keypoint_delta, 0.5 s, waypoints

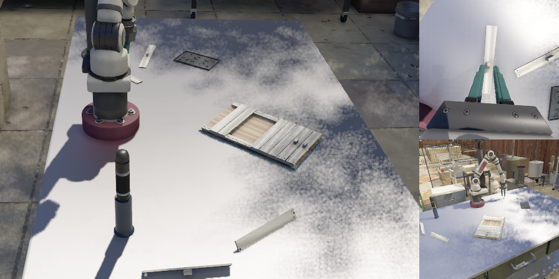R -250 876 1761, -12 99 10, 65 0 76, 20. Camera 925, 4 56 83, 100 -7 0

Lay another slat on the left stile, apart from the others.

R498529498501501502500500502
